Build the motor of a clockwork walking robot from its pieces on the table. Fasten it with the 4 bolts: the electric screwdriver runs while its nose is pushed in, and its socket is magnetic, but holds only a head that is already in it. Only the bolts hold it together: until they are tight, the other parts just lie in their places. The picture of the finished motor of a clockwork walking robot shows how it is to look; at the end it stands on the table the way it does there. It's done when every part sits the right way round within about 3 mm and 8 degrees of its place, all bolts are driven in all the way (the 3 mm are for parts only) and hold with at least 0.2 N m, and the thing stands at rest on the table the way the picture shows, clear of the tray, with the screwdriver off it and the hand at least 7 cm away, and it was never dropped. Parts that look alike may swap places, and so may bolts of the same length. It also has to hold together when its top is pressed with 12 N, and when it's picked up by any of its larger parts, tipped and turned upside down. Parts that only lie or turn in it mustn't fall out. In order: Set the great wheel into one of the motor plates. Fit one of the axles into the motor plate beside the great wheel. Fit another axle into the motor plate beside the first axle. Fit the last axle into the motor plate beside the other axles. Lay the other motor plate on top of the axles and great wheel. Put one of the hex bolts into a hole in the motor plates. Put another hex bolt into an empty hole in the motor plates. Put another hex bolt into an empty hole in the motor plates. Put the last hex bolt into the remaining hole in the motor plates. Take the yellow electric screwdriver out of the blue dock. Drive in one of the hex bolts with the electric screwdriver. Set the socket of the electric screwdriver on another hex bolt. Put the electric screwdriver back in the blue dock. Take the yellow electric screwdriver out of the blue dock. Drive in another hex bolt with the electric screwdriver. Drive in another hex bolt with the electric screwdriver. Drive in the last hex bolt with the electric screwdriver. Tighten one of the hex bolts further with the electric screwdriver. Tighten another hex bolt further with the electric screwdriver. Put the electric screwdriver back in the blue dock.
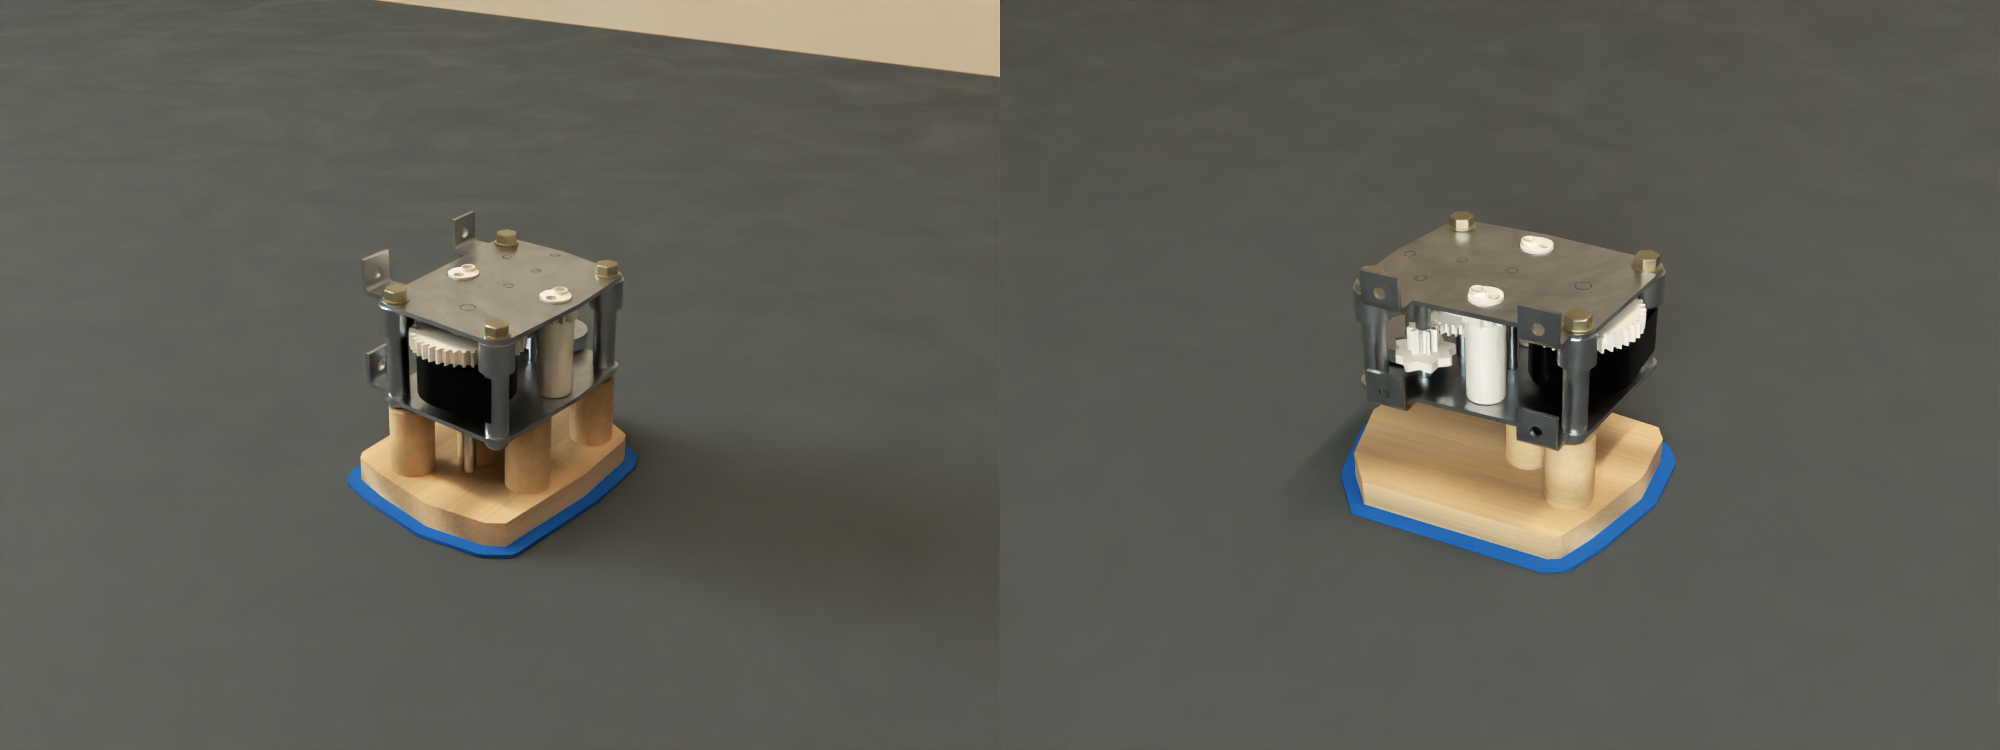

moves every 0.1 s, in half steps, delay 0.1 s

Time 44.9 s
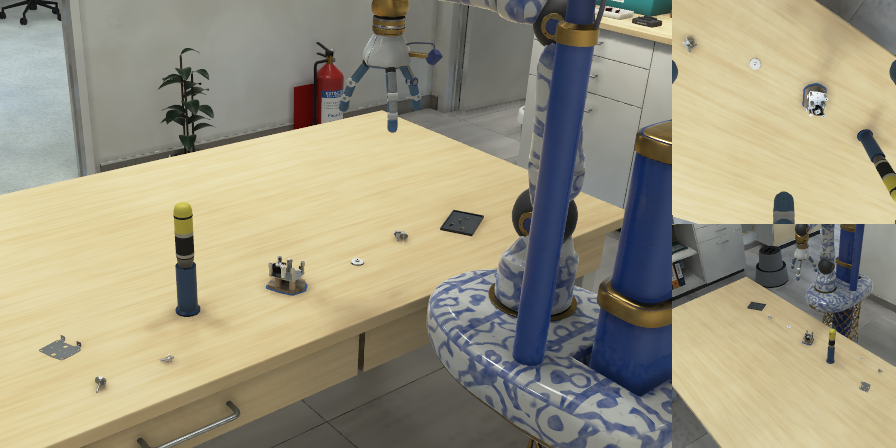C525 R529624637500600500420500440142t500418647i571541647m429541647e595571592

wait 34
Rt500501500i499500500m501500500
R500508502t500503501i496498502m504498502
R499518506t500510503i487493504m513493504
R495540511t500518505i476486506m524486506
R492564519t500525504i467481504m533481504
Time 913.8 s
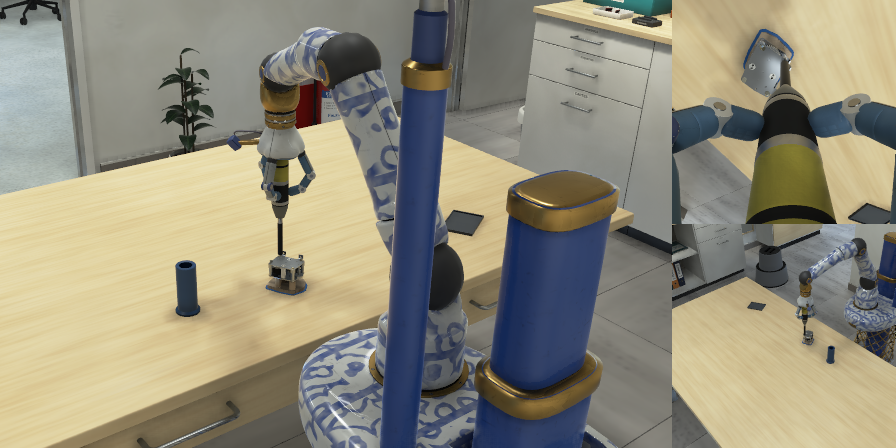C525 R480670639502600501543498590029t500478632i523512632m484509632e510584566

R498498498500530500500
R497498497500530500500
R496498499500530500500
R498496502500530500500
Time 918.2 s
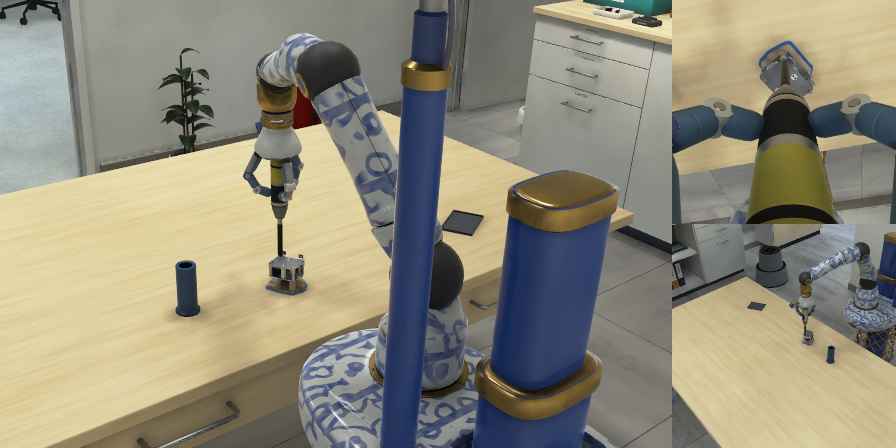C525 R479670638502600499600498491029t500478632i523512632m484509632e502587564

hold
hold
hold
R500498500502500502500
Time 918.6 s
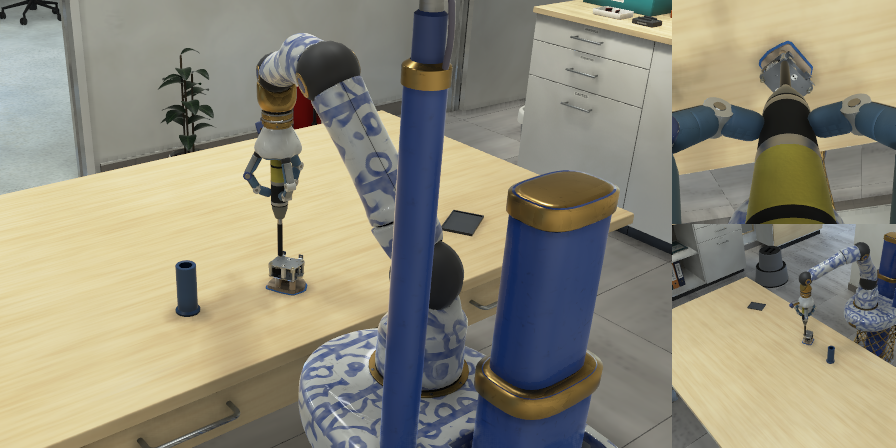C525 R479670638502600499600498491029t500478632i523512632m484509632e502587564

R500500500503500503500
hold
R500500500m518490487
hold
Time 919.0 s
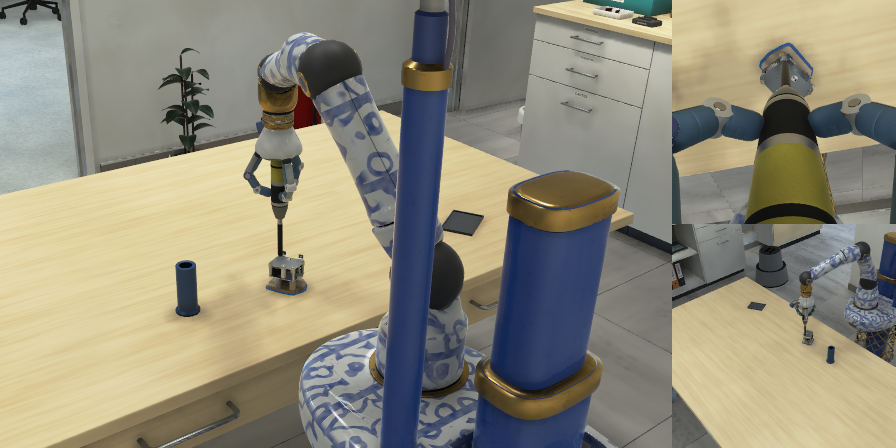C525 R479670638501600501600499491029t500478632i523512632m484509632e502586563

hold
hold
hold
hold
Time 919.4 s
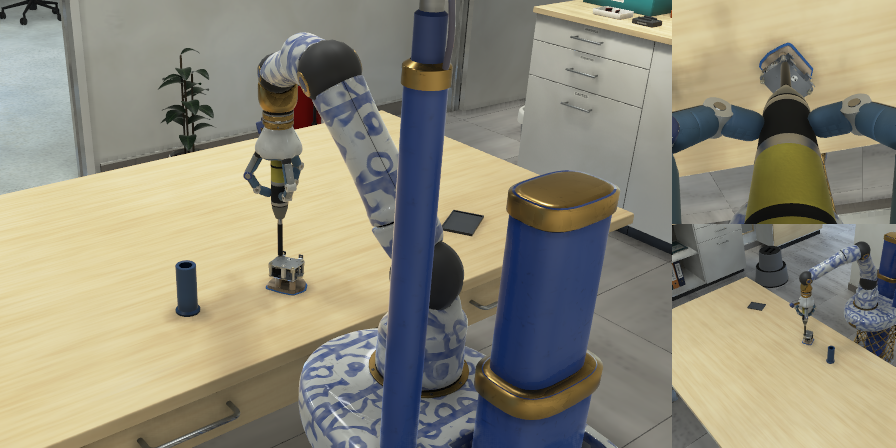C525 R479670638502600501600499491029t500478632i523512632m484509632e502586563

hold
hold
hold
hold
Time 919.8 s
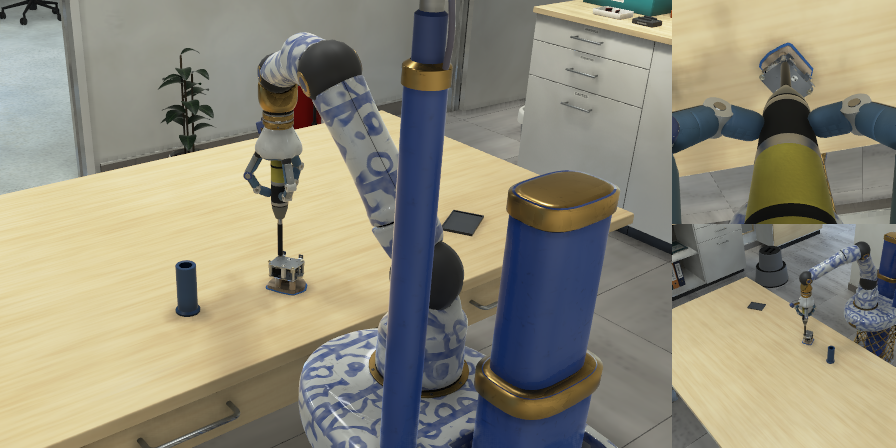C525 R479670638501600501600499491029t500478632i523512632m484509632e502586563

hold
hold
hold
hold
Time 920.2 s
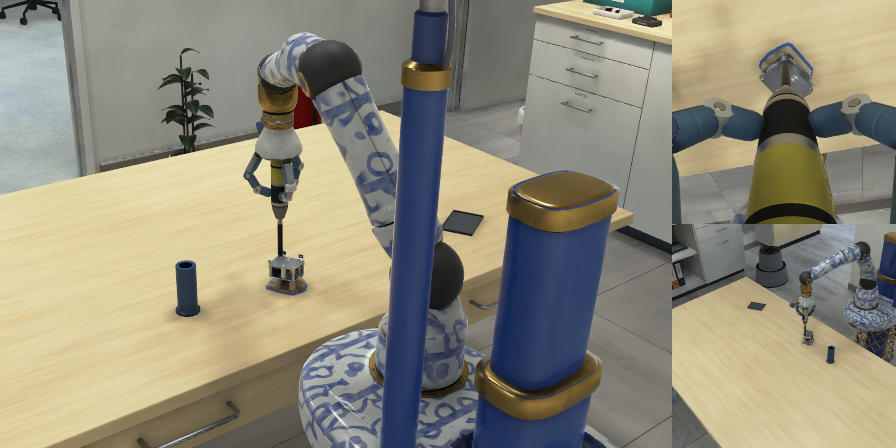C525 R479670638501600501600499491029t500478632i523512632m484509632e502586563

hold
hold
hold
hold
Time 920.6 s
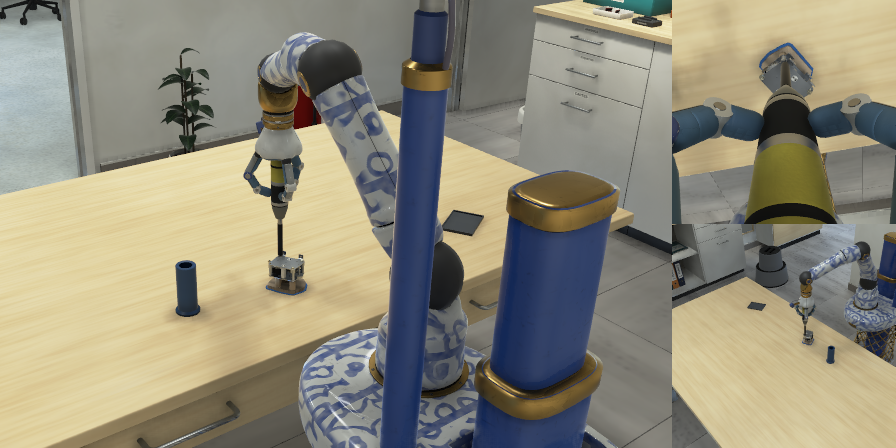C525 R479670638501600501600499491029t500478632i523512632m484509632e502586563

hold
hold
hold
hold
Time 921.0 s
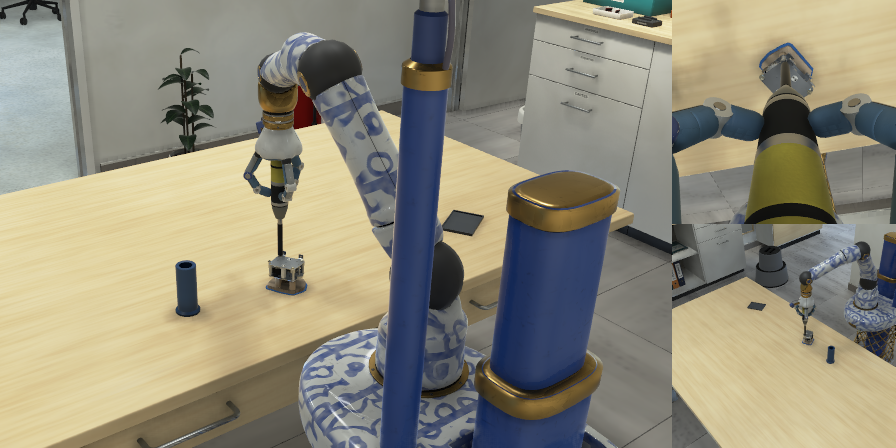C525 R479670638501600501600499491029t500478632i523512632m484509632e503586563

hold
hold
hold
hold
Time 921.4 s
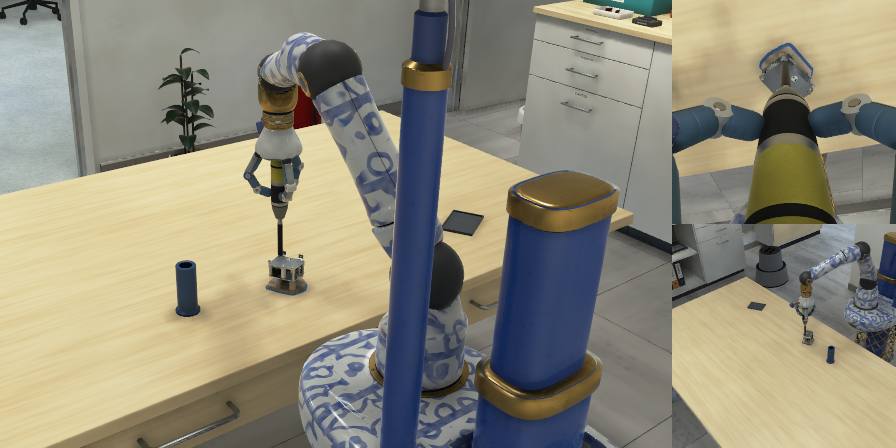C525 R479670638501600501600499491029t500478632i523512632m484509632e503586563

hold
R498500502
R496500501
hold
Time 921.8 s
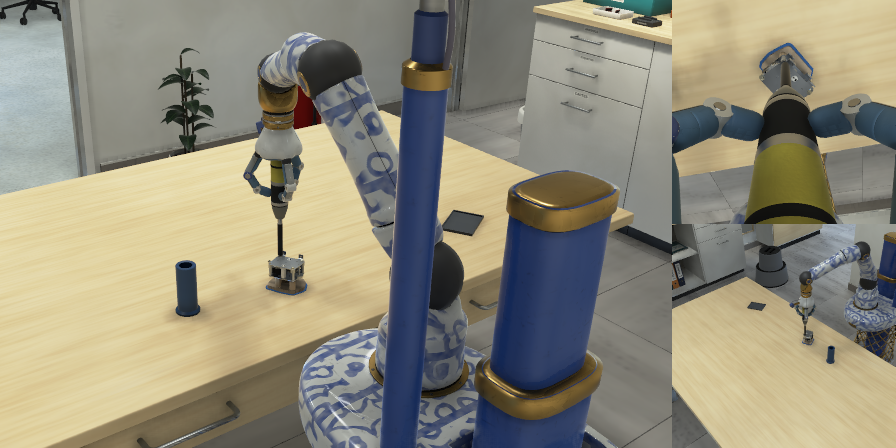C525 R479670638501600501600499491029t500478632i523512632m484509632e502586563

hold
hold
hold
hold
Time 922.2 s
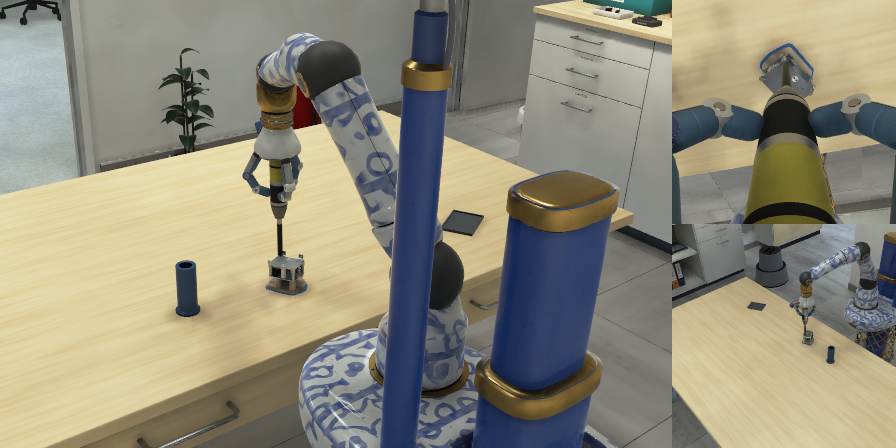C525 R479670638502600501600498491029t500478632i523512632m484509632e502586563

hold
hold
hold
hold
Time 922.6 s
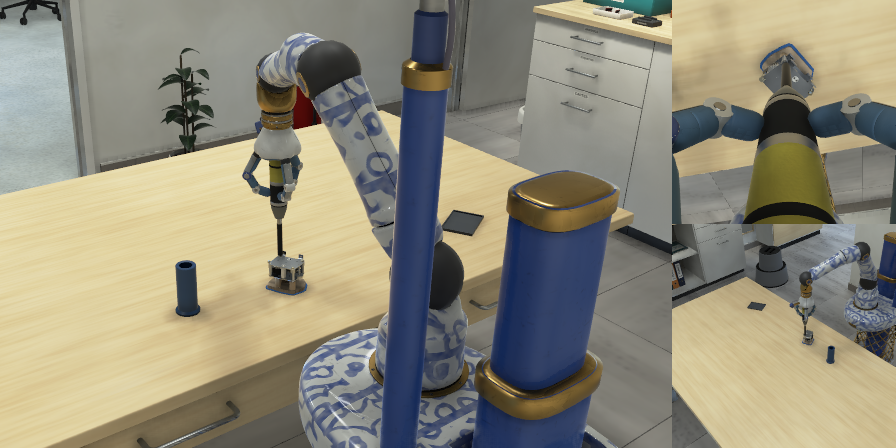C525 R479670638502600501600498491029t500478632i523512632m484509632e502586563

hold
hold
hold
hold
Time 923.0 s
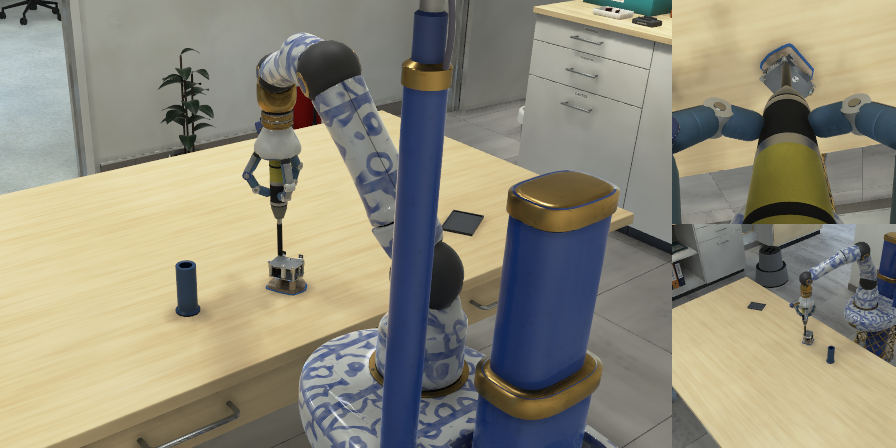C525 R479670638502600501600498491029t500478632i523512632m484509632e502586563

hold
hold
hold
hold
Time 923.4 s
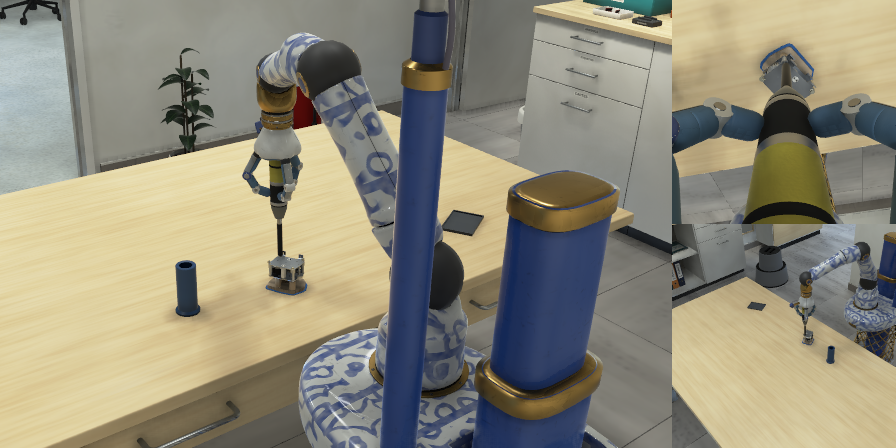C525 R479670638502600501600498491029t500478632i523512632m484509632e502586563

hold
hold
hold
hold
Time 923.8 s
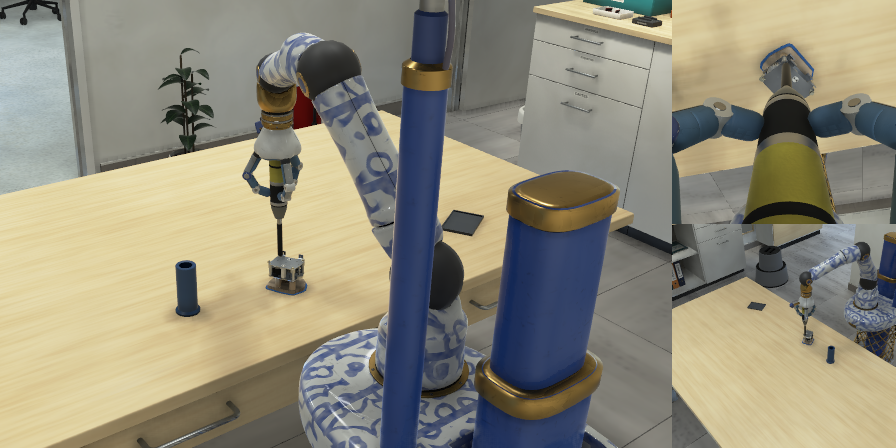C525 R479670638502600501600498491029t500478632i523512632m484509632e502586563

hold
hold
hold
hold
